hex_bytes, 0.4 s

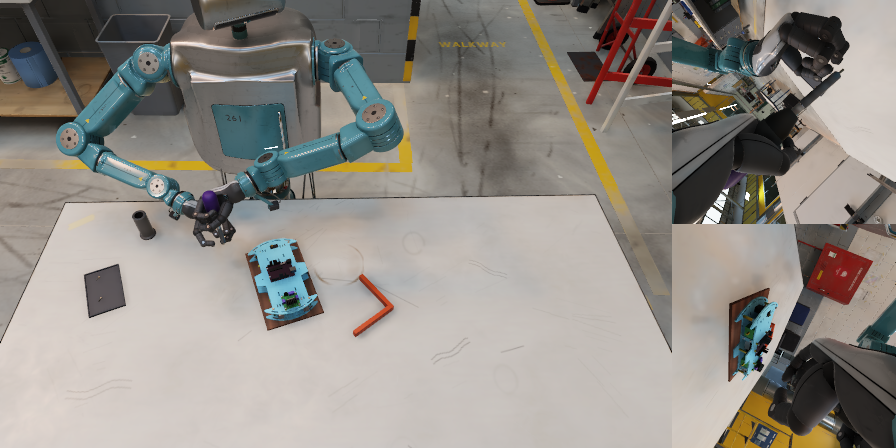R -319 1013 766, 28 35 -89, 96 -4 29, 4, tips 18 33 106, 18 61 107, 7 44 74. L -324 874 709, -35 16 -92, 92 -15 -37, 0, tips 36 -63 103, 20 -35 71, 5 -34 70. Base. Camera 1148, -1 77 64, 100 1 0

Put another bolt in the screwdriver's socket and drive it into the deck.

84F6A890C99FA7AA20F49800800800800800800800800800AC58BB6279227CE82DFFF800800800800800800800800800800800800
